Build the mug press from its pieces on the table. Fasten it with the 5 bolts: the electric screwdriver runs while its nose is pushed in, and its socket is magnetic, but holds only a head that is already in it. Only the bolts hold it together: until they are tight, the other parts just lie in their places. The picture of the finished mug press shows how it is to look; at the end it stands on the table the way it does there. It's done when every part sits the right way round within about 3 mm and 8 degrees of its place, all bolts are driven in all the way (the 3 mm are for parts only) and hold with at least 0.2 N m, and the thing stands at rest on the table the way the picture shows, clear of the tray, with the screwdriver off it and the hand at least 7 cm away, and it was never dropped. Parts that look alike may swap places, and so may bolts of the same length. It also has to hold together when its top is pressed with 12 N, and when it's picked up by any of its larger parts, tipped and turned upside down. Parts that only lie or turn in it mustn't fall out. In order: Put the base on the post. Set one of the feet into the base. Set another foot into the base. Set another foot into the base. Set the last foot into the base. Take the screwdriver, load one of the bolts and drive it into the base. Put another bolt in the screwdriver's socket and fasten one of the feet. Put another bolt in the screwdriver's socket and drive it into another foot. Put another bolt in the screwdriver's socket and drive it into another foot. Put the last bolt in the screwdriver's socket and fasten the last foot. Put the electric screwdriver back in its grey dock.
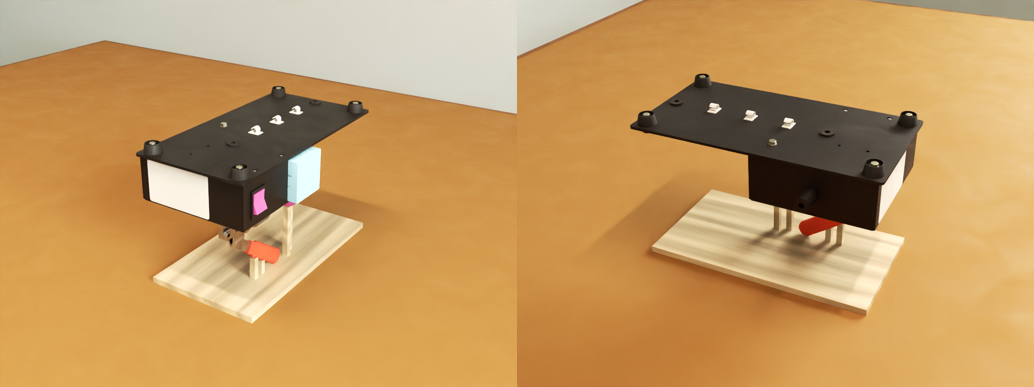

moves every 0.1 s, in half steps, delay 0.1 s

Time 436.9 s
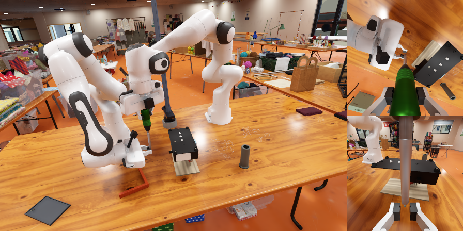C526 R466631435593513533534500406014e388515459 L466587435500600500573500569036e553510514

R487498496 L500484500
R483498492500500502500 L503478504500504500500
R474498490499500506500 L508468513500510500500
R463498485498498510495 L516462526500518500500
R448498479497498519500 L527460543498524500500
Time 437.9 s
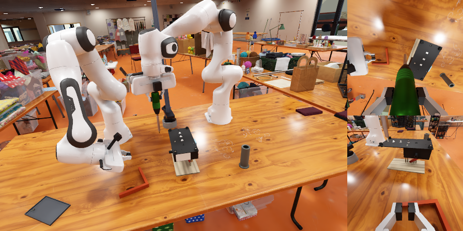C526 R441631425584541535537504407009e389508468 L478575454500600499590501543036e560499537

R407512457492498527500 L547506572500514498500
R407514459492498527500 L537510559500510498500
R407514457492498527500 L526510541
R408514455492498526500 L516506524502502500500
R409516457491500524500 L508502511
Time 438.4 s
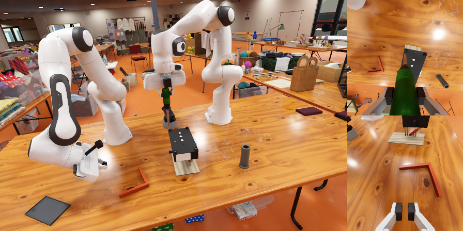C526 R416635414570563533537507407009e386508471 L488577470500600499594500534036e563496559

R407516457491500524500
R407518457491500524500
R407520457492500526500
R407520457492500526500
R406518455490500526500
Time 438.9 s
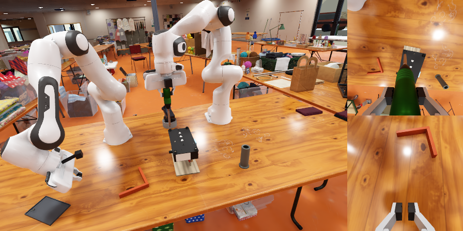C526 R391639402555579527535508407009e382510468 L489577471500600500594500533036e563496561

R407520457490500526500e480516485
R409520457488500526500
R407522457488500526500
R407524457486500528500
R407530457483500533500
